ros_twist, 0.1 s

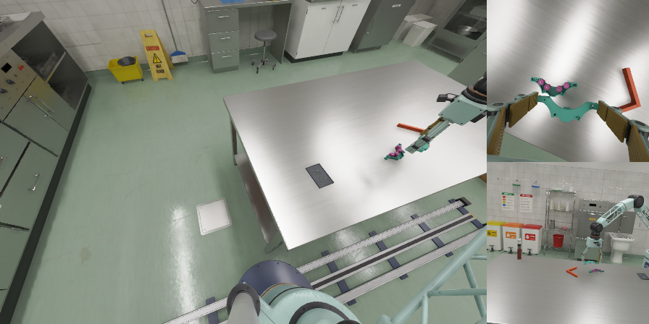R 952 -82 82, 1 -1 -100, 97 -25 1, 148. Base. Head 38 56. Camera 36 254 666, 44 35 -83, 62 -79 0

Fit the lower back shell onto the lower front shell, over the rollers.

twist: {linear: {x: 0.000, y: 0.000, z: 0.000}, angular: {x: 0.00, y: 0.00, z: 0.00}}
gripper: {position: 0.139}
cmd_vel: {linear: {x: -0.114, y: 0.078}, angular: {z: 0.00}}
head: {pan: 0.00, tilt: 0.00}
